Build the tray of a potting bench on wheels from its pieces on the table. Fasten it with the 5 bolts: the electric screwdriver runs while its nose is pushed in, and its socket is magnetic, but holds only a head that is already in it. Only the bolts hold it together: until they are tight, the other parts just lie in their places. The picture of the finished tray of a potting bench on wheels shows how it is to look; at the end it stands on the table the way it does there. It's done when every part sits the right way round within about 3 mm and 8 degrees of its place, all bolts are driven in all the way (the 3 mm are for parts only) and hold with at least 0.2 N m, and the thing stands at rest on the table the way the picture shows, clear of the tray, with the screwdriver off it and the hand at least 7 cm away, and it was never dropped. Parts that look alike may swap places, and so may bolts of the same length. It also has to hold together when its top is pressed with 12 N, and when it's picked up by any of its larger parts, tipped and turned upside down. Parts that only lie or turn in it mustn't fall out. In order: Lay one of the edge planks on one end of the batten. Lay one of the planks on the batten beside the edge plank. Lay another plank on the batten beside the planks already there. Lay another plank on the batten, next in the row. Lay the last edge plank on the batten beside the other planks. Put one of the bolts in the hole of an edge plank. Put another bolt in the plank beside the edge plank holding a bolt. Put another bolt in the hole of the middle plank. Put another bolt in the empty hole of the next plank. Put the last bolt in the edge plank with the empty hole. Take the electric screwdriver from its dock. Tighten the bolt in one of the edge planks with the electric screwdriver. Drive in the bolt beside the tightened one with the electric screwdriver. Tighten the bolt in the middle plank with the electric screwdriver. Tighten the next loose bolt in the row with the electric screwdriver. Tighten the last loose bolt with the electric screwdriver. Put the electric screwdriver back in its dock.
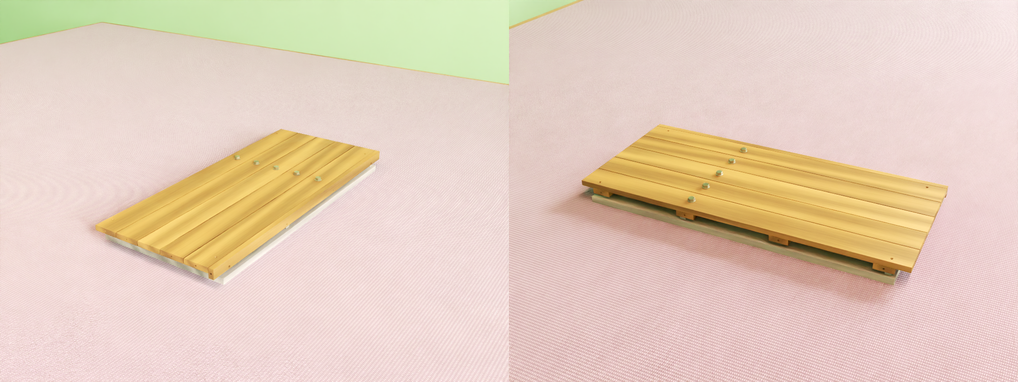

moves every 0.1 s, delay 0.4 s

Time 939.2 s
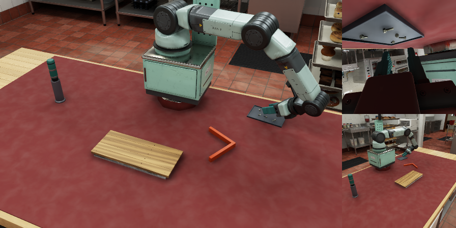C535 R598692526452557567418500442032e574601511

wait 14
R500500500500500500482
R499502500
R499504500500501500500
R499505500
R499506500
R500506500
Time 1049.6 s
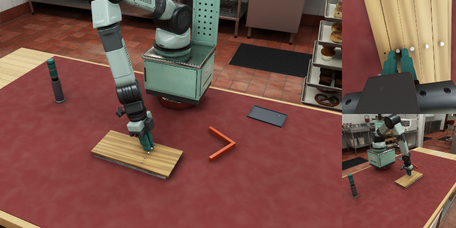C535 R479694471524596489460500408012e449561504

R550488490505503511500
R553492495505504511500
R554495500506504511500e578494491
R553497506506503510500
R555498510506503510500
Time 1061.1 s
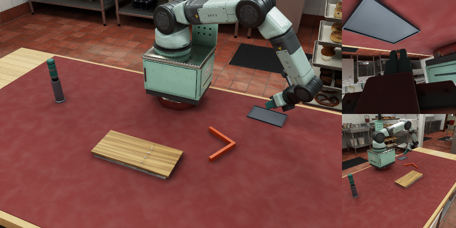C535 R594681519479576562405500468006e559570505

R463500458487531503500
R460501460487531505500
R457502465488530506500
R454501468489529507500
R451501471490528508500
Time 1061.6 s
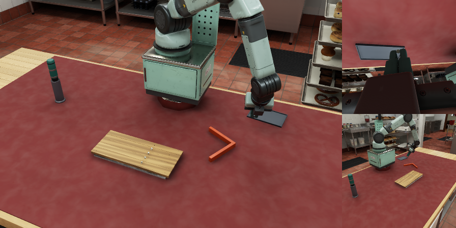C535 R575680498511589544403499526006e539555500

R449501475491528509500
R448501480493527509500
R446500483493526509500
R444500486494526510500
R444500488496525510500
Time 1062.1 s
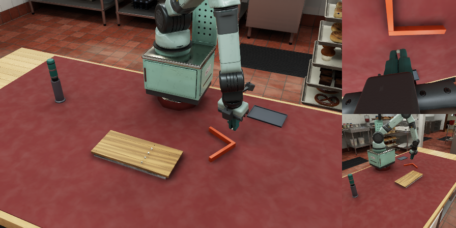C535 R549681480515598515434499575006e529548501

R443500490497526511500
R442499493498527512500
R443499498499528513500
R444499502500528513500
R447500507501527512500
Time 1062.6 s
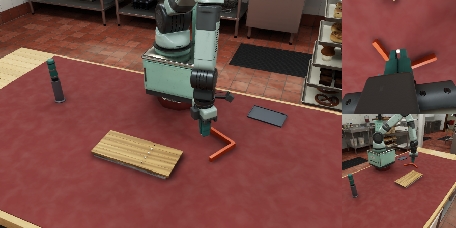C535 R520680472501600501475499597006e525546501

R450502511502526512500
R459508511502522510500
R471515508502516507500
R483519505501509504500
R492518502501504502500
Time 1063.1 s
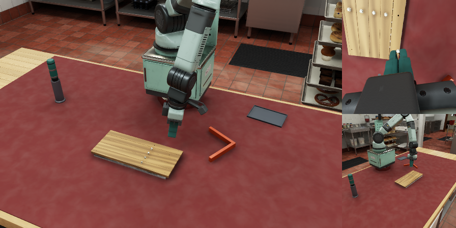C535 R491680474481598506525499597006e531551499

R498511500
hold
hold
hold
hold
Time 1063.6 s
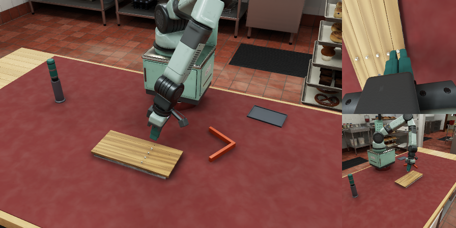C535 R483688476475596512540499591006e532561492

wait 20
R501501500
R502503499
R503505499
R504507498
R504507498
R503506499
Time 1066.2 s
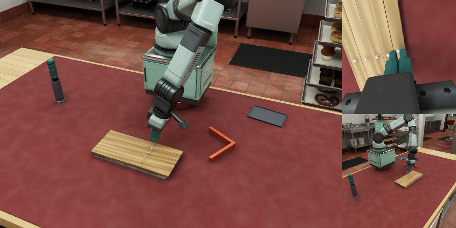C535 R483689476475596512540499592006e532561492

R502505499
R500504500
R500504500
R500503500
R500503500
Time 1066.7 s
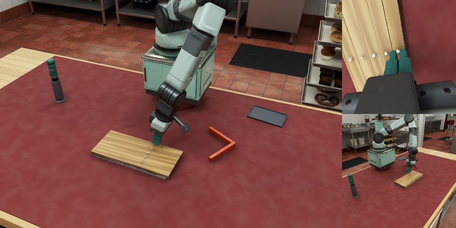C535 R485692476475596511540499592006e533564491

hold
R500502500
hold
R500502500
hold
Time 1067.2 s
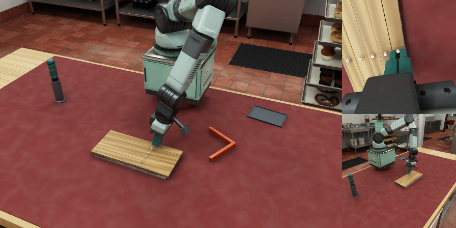C535 R485693476475596511540499592006e532565490

R500502500
hold
R500503500
hold
hold
hold
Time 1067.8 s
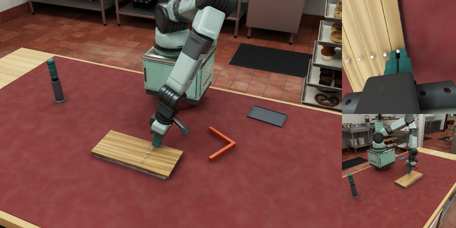C535 R485694476475596512540499592006e532566490

hold
hold
hold
hold
hold
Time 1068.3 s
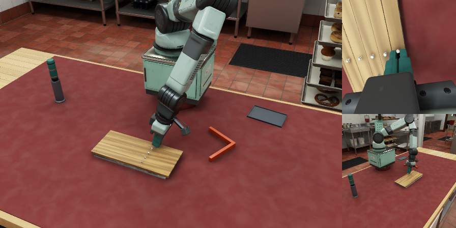C535 R485694476475596512540499592006e532566490

R500501500
R500499500
R500498500
R499498500
R499500500
R499502500
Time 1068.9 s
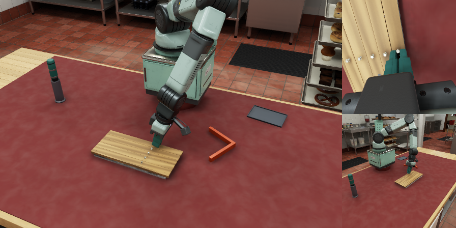C535 R485694476475596512540499592006e532565490

R500503500
hold
R500501500
R500501500
hold
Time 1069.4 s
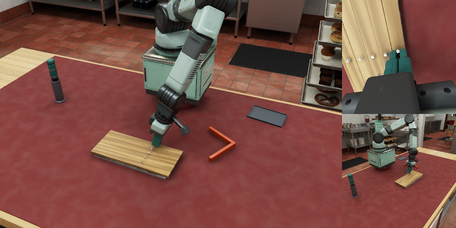C535 R485694476475596512540499592006e532566490

hold
hold
hold
hold
R500500500500500500515
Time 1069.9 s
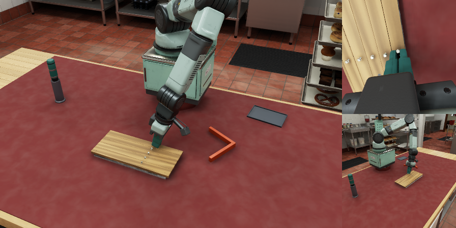C535 R485694476476596511540499592006e532566489

R500500500500500500506
hold
hold
hold
hold
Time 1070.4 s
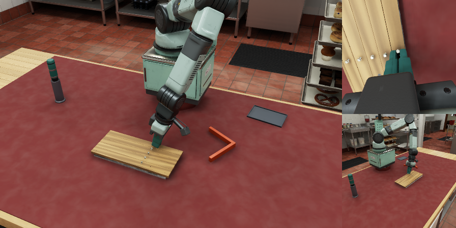C535 R485694476476596511540499592017e531566489

hold
hold
hold
hold
hold
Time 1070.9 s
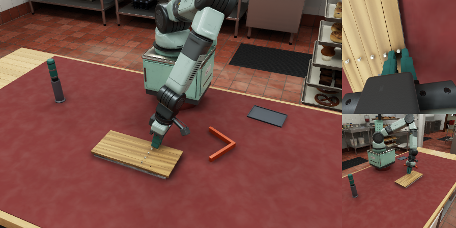C535 R485694476475596511540499592012e532566489

hold
hold
hold
hold
hold
hold
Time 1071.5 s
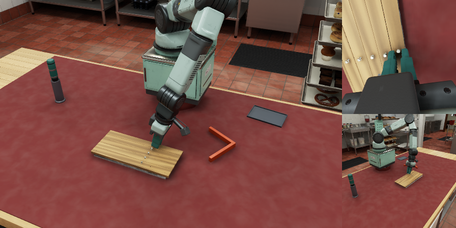C535 R485694476476596511540499592012e532566489

hold
hold
hold
hold
hold
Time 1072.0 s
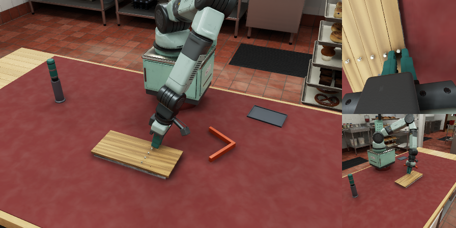C535 R485694476476596511540499592012e532566489

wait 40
R500498500
R499488500
R497476500500498500540
R491465500500495500540
R484457500500492499540
R478453500500489499540
R475451500499487499540
R473451501500486499529
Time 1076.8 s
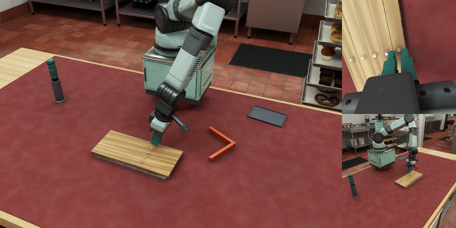C535 R483686476475596510537499593020e532559494

R472452501500486499500
R470451503500485499500
R468453505500484498500
R466457507501483498500
R462460510500481498500
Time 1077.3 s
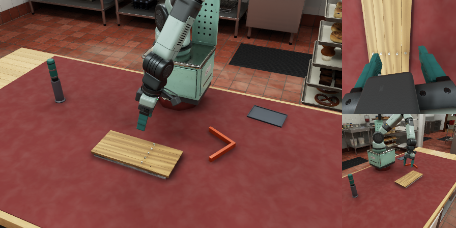C535 R472663476476597505518500598078e522539507

R459466515500478498500
R457474520501476498500
R456483525501475499500
R456489528501475498500
R455494531501475498500
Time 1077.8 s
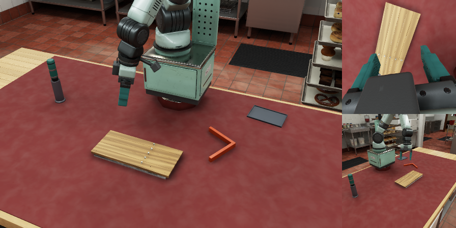C535 R454640480480598497486500599078e505524524

R456497533501474498500
R458499535502474498500
R460498536502475498500
R460498540502475498500
R462498542503476499500
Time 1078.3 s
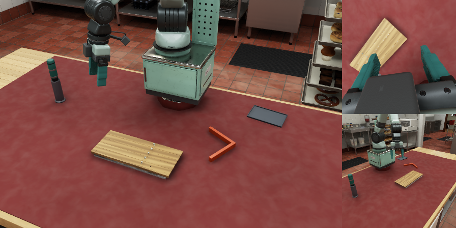C535 R429633495487599490440500580078e487520535

R465497544503476499500
R467496546503477499500
R469495548503478499500
R470495548503479499500
R470498548503482500500
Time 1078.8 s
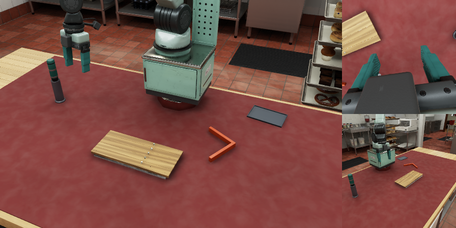C535 R409632516495599490412501547078e473522540

R468501548504484500500
R465504545504487500500
R463507541504490500500e468518503
R462512536503495500500
R462517531503498500500
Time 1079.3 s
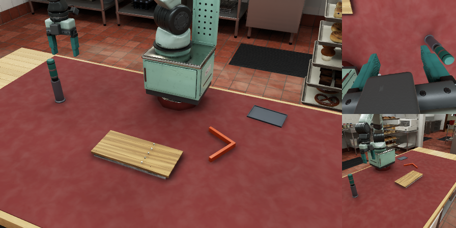C535 R395630538499600493401501517078e460525546

R467523526
R476525518502500500500
R485524511
R493519504
R498510501
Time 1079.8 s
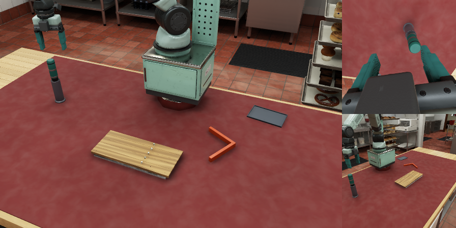C535 R376636557501600499400501504078e443536549

hold
hold
hold
hold
hold
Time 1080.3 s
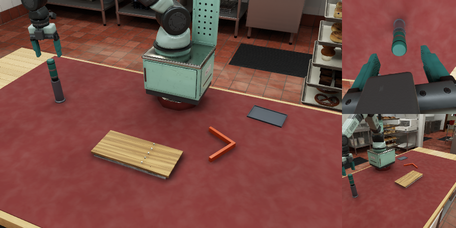C535 R370645561501600500400501504078e437542549

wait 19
R500502500500500501472
R500508499
R500515498
R500521498
R500523498
R500526499
R500526500
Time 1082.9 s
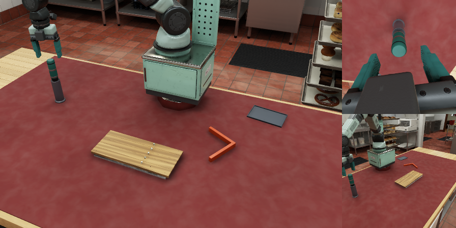C535 R370648561500600500400500505062e436543549

R500525500
R500522500
R500516500
R500511500
hold
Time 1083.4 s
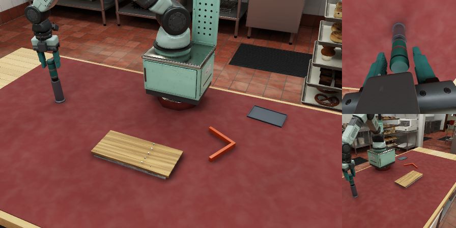C535 R370660560500600500400500504050e430549549

hold
hold
hold
Re499497512
hold
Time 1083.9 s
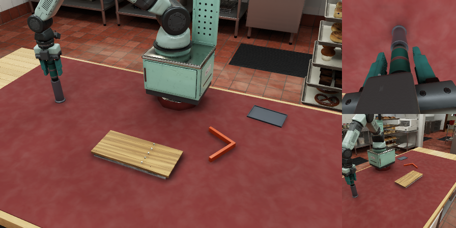C535 R370666560500600500400500505050e428551549

hold
R500500499500500500460
R500500500500500500460
R500500500500500500460
R500500500500500500463
hold
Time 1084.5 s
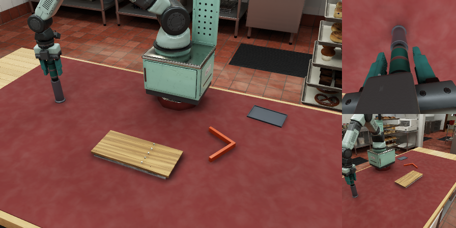C535 R370666560500600500400500504050e428551552

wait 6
Re499499508
hold
hold
hold
hold
